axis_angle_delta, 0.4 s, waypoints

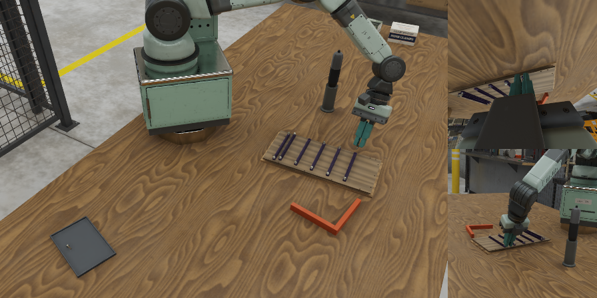R 254 475 45, 28 -32 -91, 75 66 0, 6. Camera 1068 -147 809, -74 19 -65, 24 97 1

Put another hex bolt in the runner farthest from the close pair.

position: 0.7 -0.7 -0.6; gripper: 0.0
